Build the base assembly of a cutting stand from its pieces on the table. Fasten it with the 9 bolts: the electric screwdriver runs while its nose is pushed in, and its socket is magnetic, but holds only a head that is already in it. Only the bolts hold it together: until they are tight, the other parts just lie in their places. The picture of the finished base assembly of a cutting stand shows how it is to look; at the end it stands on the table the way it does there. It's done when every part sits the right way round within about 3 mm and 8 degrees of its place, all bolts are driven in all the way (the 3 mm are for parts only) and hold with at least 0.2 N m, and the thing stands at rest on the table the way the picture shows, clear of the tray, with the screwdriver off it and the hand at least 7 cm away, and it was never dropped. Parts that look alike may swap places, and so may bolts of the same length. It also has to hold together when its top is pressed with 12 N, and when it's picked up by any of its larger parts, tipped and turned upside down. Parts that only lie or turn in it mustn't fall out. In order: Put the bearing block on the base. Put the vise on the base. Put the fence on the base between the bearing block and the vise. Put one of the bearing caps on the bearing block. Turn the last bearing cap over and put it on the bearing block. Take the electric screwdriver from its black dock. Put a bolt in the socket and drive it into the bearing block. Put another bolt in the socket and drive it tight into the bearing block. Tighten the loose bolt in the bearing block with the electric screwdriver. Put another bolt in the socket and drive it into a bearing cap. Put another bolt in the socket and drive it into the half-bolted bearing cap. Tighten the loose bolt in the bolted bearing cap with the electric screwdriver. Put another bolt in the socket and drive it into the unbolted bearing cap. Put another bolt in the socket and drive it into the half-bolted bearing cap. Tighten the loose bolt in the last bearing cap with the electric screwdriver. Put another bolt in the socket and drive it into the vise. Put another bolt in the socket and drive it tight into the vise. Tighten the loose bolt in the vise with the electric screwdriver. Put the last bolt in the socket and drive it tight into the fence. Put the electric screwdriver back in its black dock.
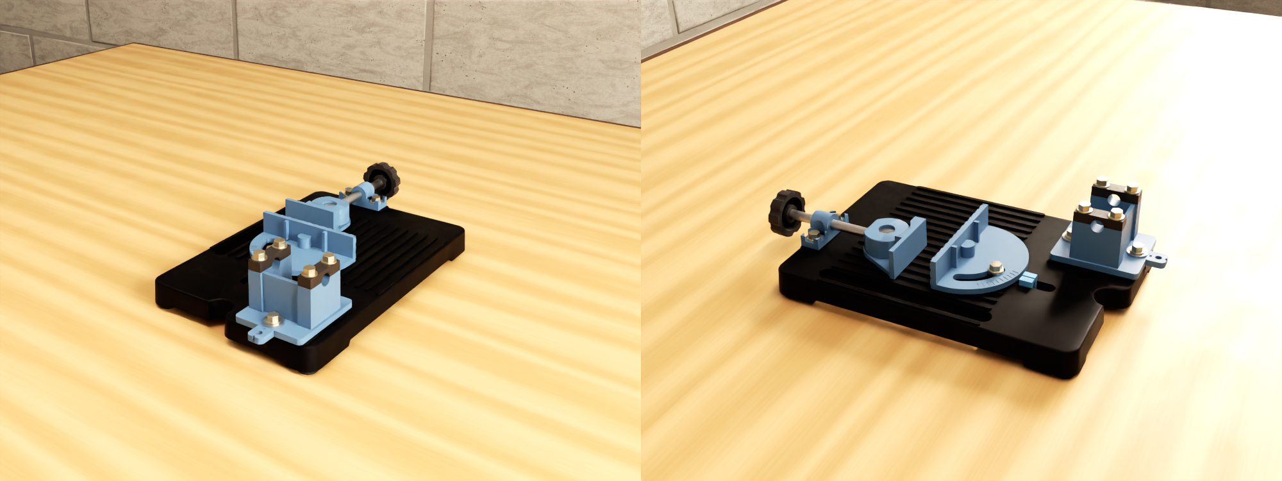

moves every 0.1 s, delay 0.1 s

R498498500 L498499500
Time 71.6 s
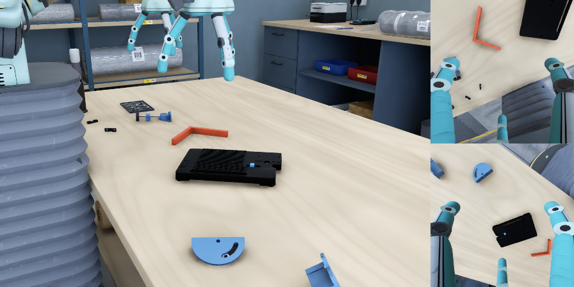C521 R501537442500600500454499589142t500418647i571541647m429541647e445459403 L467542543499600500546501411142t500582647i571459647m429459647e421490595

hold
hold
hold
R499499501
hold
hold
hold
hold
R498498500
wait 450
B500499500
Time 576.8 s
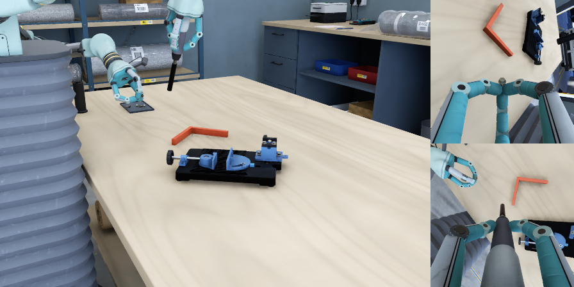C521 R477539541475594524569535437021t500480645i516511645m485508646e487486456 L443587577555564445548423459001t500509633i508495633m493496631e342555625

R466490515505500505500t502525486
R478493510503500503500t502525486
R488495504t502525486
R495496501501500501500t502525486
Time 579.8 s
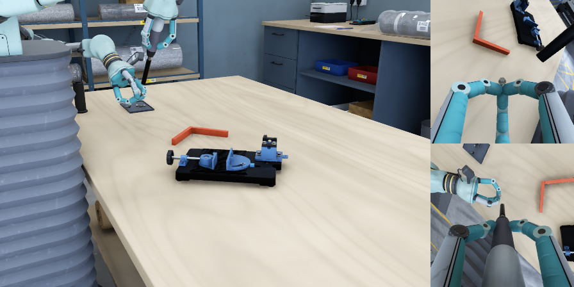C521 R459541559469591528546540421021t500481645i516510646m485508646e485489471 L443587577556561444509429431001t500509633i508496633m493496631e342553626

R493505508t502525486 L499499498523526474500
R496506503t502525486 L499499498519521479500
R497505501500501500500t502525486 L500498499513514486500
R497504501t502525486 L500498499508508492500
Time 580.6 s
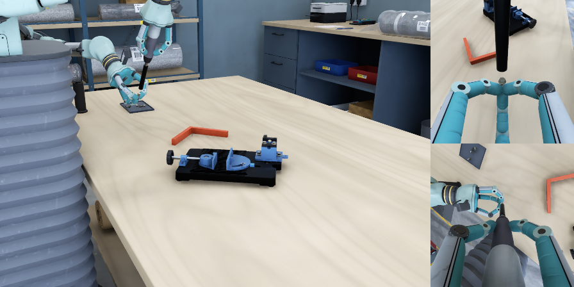C521 R456546564470591529539539416021t500481645i516510646m485508646e484492477 L443587577557559443461459418001t500509633i508496633m493496631e341550627

Rt502525486
Rt502525486
Rt502525486
Rt502525486
Rt502525486
Rt502525486
Rt502525486
Rt502525486
Rt502525486
Rt502525486
Rt502525486
Rt502525486
Rt502525486
Rt502525486
Rt502525486
Rt502525486
Rt502525486
Rt502525486
Rt502525486
R499500499t502525486
R498502499500500501500t502525486 Li496505496
R497504500500501501500t502525486
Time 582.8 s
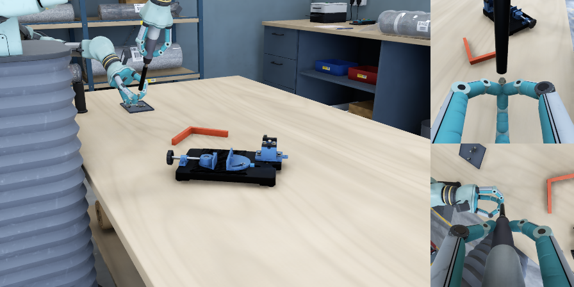C521 R456546564470591529539539416021t500481645i516510646m485508646e484493477 L443587577557559443461459418001t500509633i508496633m493496631e341550627

R497503500t502525486
R497503500t502525486 L499498499
R498502499t502525486
R498501499t502525486
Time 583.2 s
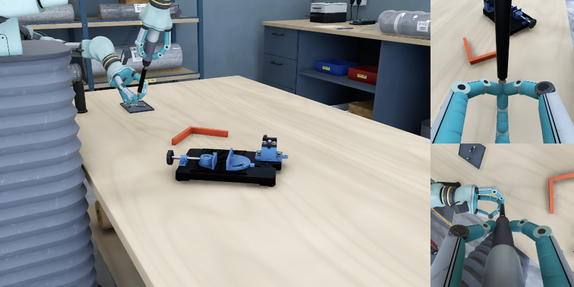C521 R455548565470591529538539416021t500481645i516510646m485508646e484494478 L443587577557559443461459418001t500509633i508496633m493497631e341550627

R498500499t502525486 L500498498
R499500499500498499500t502525486
R499500499501496498500t502525486
R500499499501498499500t502525486i471478476
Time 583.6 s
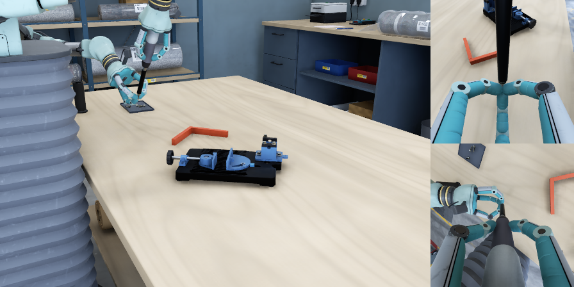C521 R455549565470591529538539416021t500481645i516510646m485508646e484495478 L443587577557559443461459418001t500509633i508496633m493496631e341550627

R499498499499505501500t502525486
R499497499498505502500t502525486 Lt500496497m503501498
R498497498501498500500t502525486 L499499499i495504496
R499498497502496499500t502525486
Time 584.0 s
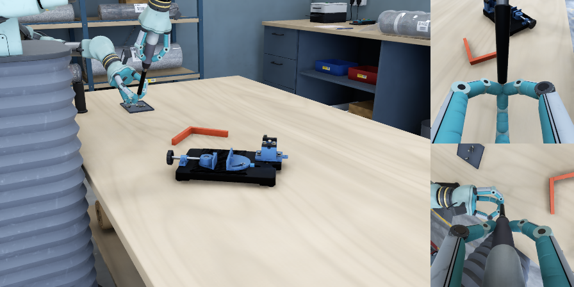C521 R454550565470591528536538415021t500481645i516511646m485508646e484495478 L443586577557559443461459418001t500509633i508496633m493497631e341550627

R500498498500502500500t502525486m524487485
Rt502525486
R499497499500498499500t502525486
R498498499502495498500t502525486
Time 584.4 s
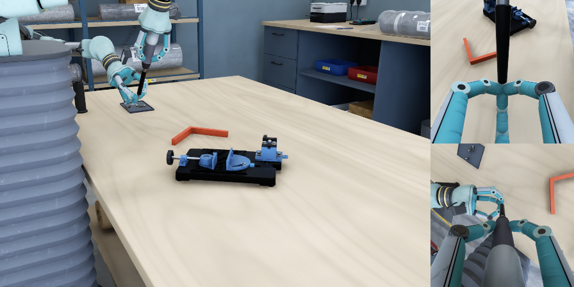C521 R454550565470591529536539415021t500481645i516511646m485508646e484495478 L443587577557559443461459418001t500509633i508496633m494496631e341550627

R498498499501498499500t502525486
R499499498500502501500t502525486
Rt502525486
Rt502525486
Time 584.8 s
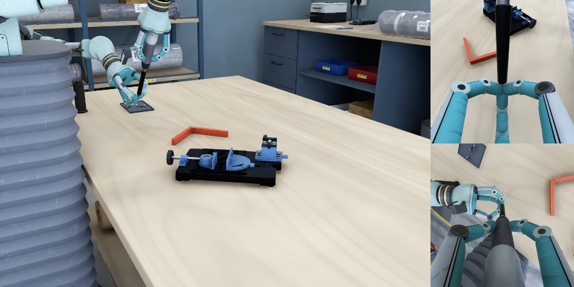C521 R454550565470591529539539417021t500481645i516511646m485508646e484495479 L443587577557559443461459418001t500509633i508496633m494496631e341550627

Rt502525486
Rt502525486
Rt502525486
Rt502525486 Lm502501499
Rt502525486
Rt502525486 Lm503502498
Rt502525486
Rt502525486
Rt502525486
Rt502525486
Rt502525486
Rt502525486 Lm502501498
Rt502525486 Lm503502498
Rt502525486
Rt502525486
Rt502525486
Rt502525486 Lm502501498
Rt502525486
Rt502525486 Lm503502498
Rt502525486
Rt502525486 Lt500498498i497502498m502501499
Rt502525486 Lt500499500i499500500m500500499
Rt502525486 Lt500501500i501499500m499499500
Rt502525486i471477476 Lt500503500i503499500m497498500
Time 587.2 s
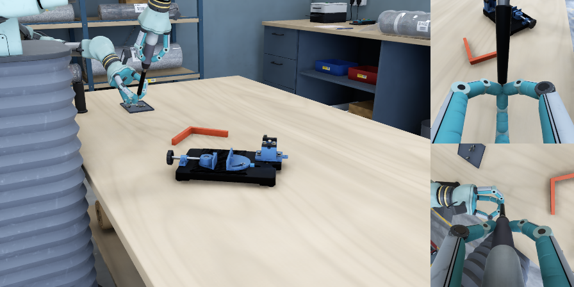C521 R454550565470591529538539416021t500481645i516511646m485508646e484495478 L443587577557559443461459418001t500509633i508495633m493496631e341550627

Rt502525486 Lt500504500i504498500m496498500
Rt502525486 Lt500507500i506497500m494497501
Rt502525486
Rt502525486m524487484
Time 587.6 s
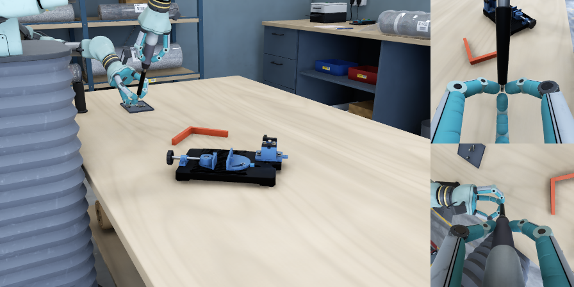C521 R454550565470591529538539416021t500481645i516510646m485508646e484495478 L443587577557559443461459418012t500514633i512493633m489494632e341550627

Rt502525486 Lm498499501
Rt502525486
R500496498t502525486
R502492497t502525486
R504487495t502525486
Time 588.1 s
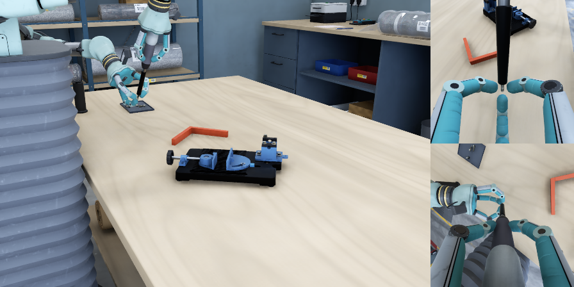C521 R454550565470591529538539416021t500481645i516510646m485508646e484495478 L443587577557559443461459418017t500517633i514492633m486492633e341550627

R507482492t502525486 L498498500
R512483488499499499500t502525486 L495494503t500498499i498501498m502501499
R521489484498498497500t502525486 L490488508t500496498i494503497m505503497
R531497478498497496500t502525486 L486485514501500501500t500493496i491505494m509505494
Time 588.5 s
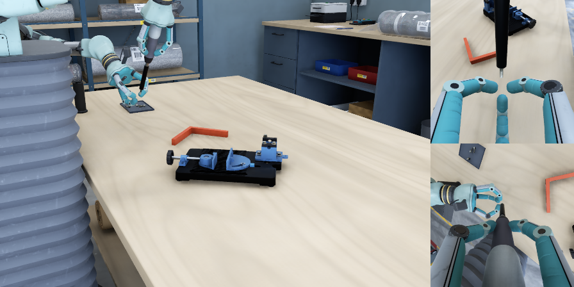C521 R458545562470591528539538416021t500481645i516510646m485508646e485492476 L442586578557559443461459418015t500516632i514492632m487493632e340550627

R542501471497495494500t502525486 L485487519502500503500t500492495i490506493m510506493
R550502466497494493500t502525486 L486492525504500507500t500494497i492505495
R554502464496493492500t502525486 L487498534506500512500t500503503i504497504m495497504
R555503464496493493500t502525486 L486502544509500517500
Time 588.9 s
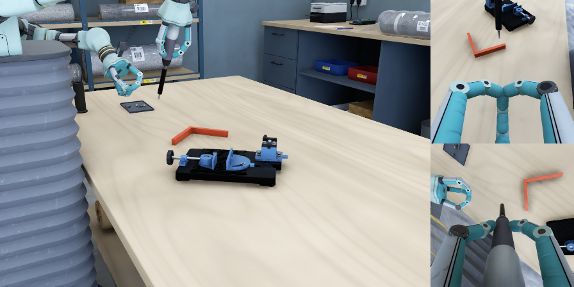C521 R473546552475594523547532418021t500481645i516510646m485508646e486489469 L437582586554564445463460416000t500509629i507497628m494497628e336543630

R555503465495494493500t502525486 L484504552511500521500i505497504
R554503465495494493500t502525486 L483505556513500523500
R554503465495493492500t502525486 L482505558514499523500m499499501
R555503464495493492500t502525486 L482506559514499523500
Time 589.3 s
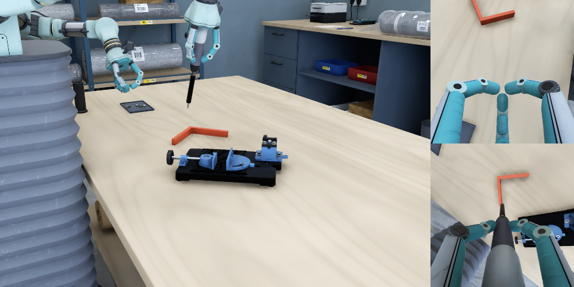C521 R494548540482597516556523420021t500481645i516510646m485508646e487487462 L431585605535582455473463411010t500513632i511494632m488494632e339535634

R556502464495493493500t502525486 L482506559515499523500
R555502464495493493500t502525486 L483507559515499523500
R555503464495493493500t502525486 L483507559516498523500
R554503464495493493500t502525486 L483507556516498522500
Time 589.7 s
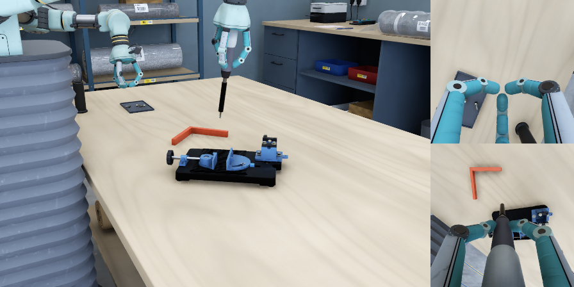C521 R514550527489599508564513424021t500481645i516510646m485508646e487486460 L424588628510595471484473405011t500513632i511494633m488493632e346528636

R554503465495493493500t502525486 L484507552515499520500
R551503467495493494500t502525486 L487510543513499516500
R544502471495494494500t502525486 L491516531510499511500
R533501477496495495500t502525486 L495523518507500507500
